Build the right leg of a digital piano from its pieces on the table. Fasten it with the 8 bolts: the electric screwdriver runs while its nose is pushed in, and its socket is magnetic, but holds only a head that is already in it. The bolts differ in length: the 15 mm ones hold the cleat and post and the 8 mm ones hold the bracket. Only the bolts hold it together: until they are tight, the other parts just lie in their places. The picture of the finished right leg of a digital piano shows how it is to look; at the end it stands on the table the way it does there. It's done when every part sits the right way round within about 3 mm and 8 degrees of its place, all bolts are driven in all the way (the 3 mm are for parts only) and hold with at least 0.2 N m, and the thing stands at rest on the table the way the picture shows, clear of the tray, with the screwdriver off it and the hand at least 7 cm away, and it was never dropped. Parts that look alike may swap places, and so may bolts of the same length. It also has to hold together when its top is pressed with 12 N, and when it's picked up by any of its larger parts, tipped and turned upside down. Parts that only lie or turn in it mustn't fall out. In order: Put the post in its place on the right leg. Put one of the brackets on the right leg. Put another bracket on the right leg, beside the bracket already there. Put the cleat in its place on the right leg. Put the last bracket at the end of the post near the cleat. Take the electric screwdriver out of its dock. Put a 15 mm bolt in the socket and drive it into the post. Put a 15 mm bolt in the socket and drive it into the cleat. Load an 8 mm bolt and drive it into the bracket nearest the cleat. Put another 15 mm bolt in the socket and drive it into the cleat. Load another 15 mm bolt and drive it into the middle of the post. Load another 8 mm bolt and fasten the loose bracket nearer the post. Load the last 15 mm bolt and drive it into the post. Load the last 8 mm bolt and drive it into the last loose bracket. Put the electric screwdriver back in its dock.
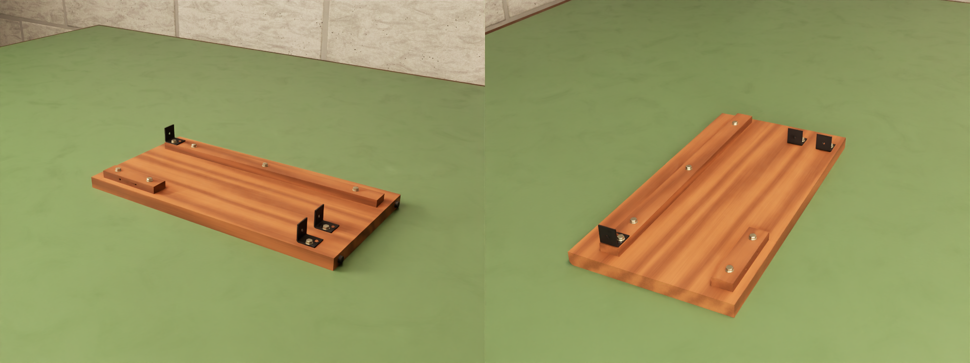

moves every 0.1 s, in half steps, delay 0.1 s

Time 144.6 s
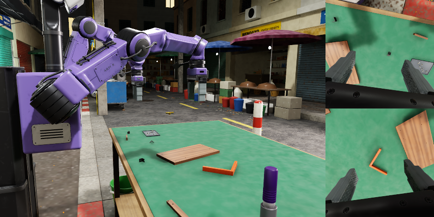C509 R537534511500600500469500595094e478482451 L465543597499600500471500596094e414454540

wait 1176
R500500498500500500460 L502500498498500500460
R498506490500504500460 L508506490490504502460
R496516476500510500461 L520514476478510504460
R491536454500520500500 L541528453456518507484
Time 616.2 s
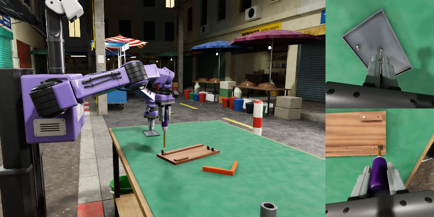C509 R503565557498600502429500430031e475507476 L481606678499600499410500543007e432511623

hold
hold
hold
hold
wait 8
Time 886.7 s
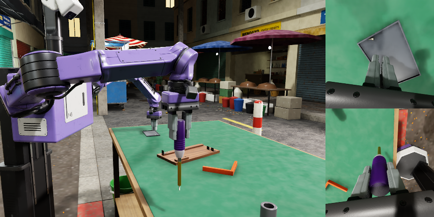C509 R513551423498600504410500457031e437504388 L486606672500600499408500539008e443500621

hold
hold
hold
hold
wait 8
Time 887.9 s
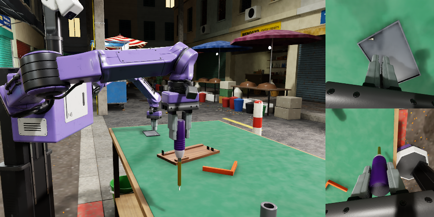C509 R513551423498600504410500457031e437504388 L486606672500600499408500539008e443500621

hold
hold
hold
hold
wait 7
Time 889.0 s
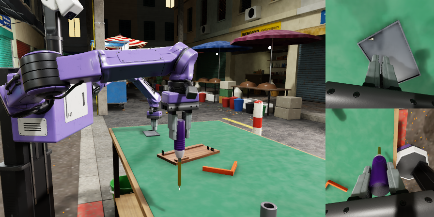C509 R513551423498600504410500457031e437504388 L486606672500600499408500539008e443500621

hold
hold
hold
hold
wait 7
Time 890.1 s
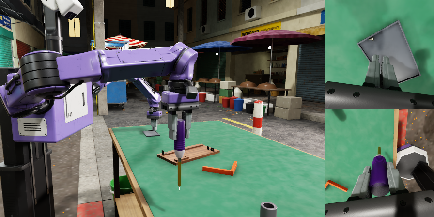C509 R513551423498600504410500457031e437504388 L486606672500600499408500539008e443500621

hold
hold
hold
hold
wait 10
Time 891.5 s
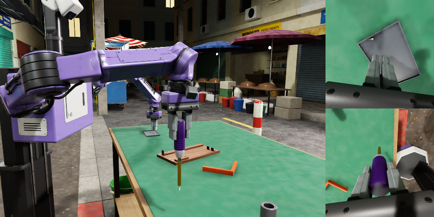C509 R513551423498600504410500457031e437504388 L486606672500600499408500539008e443500621

hold
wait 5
L502494506
L508486518
L517472534
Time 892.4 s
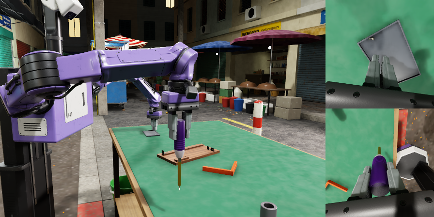C509 R513551423498600504410500457031e437504388 L487605673500600499408500539008e443500622

L521460552
L523458556
L519464550
L514474532
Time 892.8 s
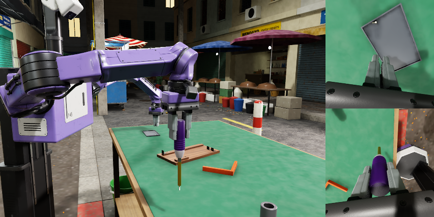C509 R513551423498600504410500457031e437504388 L490599681500600499408500539008e444506623

hold
hold
L500498502
hold
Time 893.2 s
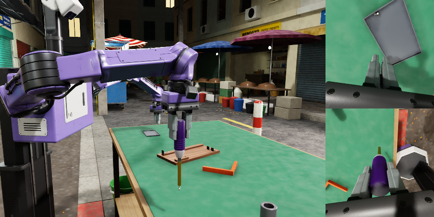C509 R513551423498600504410500457031e437504388 L491597683500600499408500539008e444507623

hold
hold
hold
hold
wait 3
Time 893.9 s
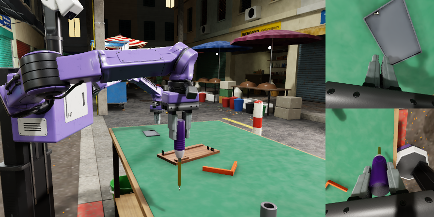C509 R513551423498600504410500457031e437504388 L491597683500600499408500539008e444508623

hold
hold
hold
hold
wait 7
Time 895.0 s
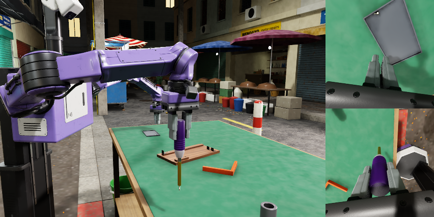C509 R513551423498600504410500457031e437504388 L491597683500600499408500539008e444508623

hold
hold
hold
hold
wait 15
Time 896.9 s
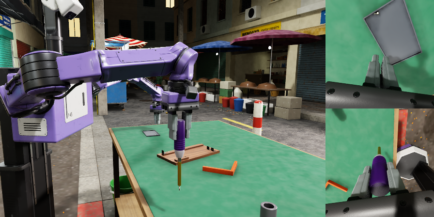C509 R513551423498600504410500457031e437504388 L491597683500600499408500539008e444508623

hold
hold
hold
hold
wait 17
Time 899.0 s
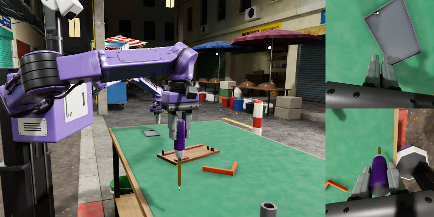C509 R513551423498600504410500457031e437504388 L491597683500600499408500539008e444508623

hold
hold
hold
hold
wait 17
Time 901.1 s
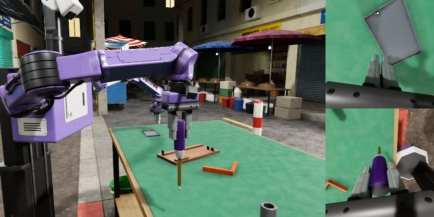C509 R513551423498600504410500457031e437504388 L491597683500600499408500539008e444508623

hold
hold
hold
hold
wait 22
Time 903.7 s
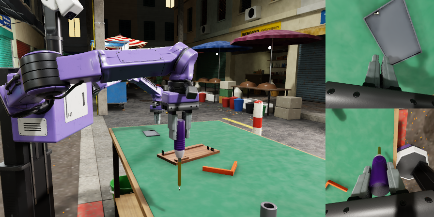C509 R513551423498600504410500457031e437504388 L491597683500600499408500539008e444508623

hold
hold
hold
hold
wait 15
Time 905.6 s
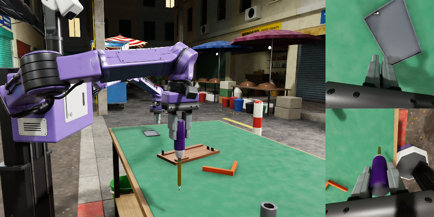C509 R513551423498600504410500457031e437504388 L491597683500600499408500539008e444508623

hold
hold
hold
hold
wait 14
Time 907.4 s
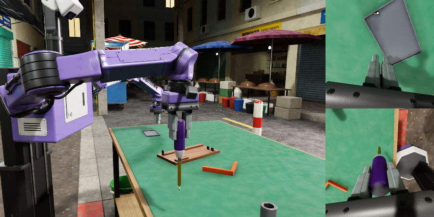C509 R513551423498600504410500457031e437504388 L491597683500600499408500539008e444508623

hold
hold
hold
hold
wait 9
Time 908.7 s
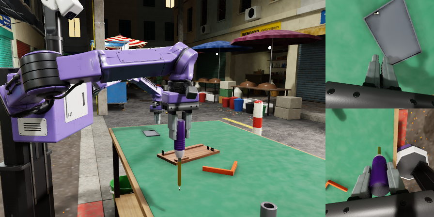C509 R513551423498600504410500457031e437504388 L491597683500600499408500539008e444508623

hold
hold
hold
hold
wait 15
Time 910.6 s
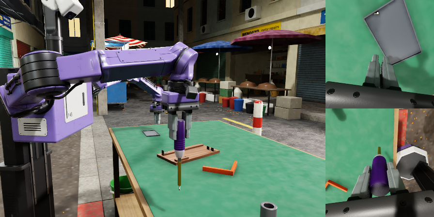C509 R513551423498600504410500457031e437504388 L491597683500600499408500539008e444508623

hold
hold
hold
hold
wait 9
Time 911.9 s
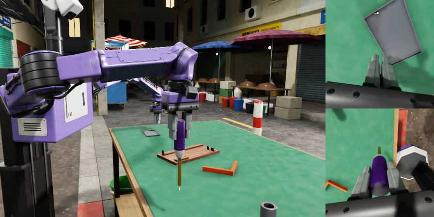C509 R513551423498600504410500457031e437504388 L491597683500600499408500539008e444508623

hold
hold
hold
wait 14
L500500496
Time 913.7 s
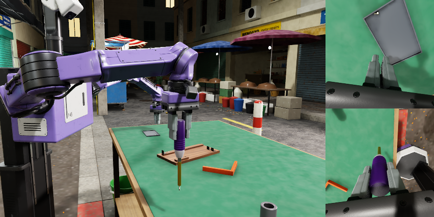C509 R513551423498600504410500457031e437504388 L491597683500600499408500539008e444508623

L498500488
L496498474
L489494448
L483492426
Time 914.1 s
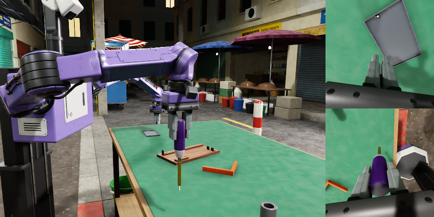C509 R513551423498600504410500457031e437504388 L491597681500600499408500539008e444506623

L475488410
L473488410
L475490430500500500500
L481494454e488462482
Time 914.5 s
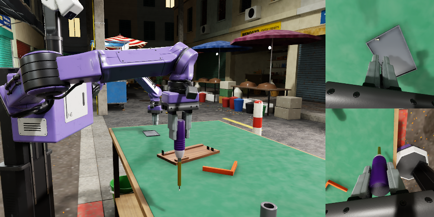C509 R513551423498600504409500457031e437504388 L487595666500600500408500539008e442489616

L490496478
hold
hold
hold
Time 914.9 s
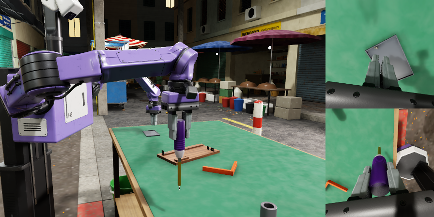C509 R513551423498600504410500457031e437505388 L486595663500600500408500539008e441487616

hold
hold
hold
hold
hold
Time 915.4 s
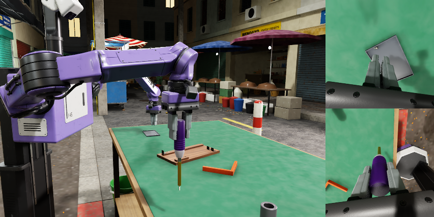C509 R513551423498600504410500457031e437505388 L486595663500600499408500539008e441487616

hold
hold
hold
hold
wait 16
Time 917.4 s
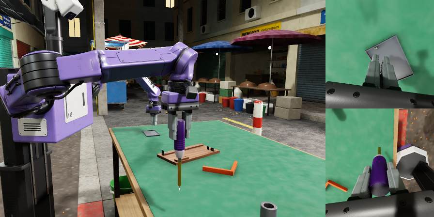C509 R513551423498600504410500457031e437505388 L486595663500600499408500539008e441487616

hold
hold
hold
hold
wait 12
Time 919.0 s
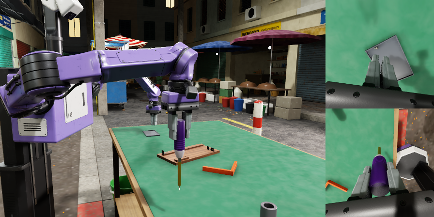C509 R513551423498600504410500457031e437505388 L486595663500600499408500539008e441487616

hold
hold
hold
hold
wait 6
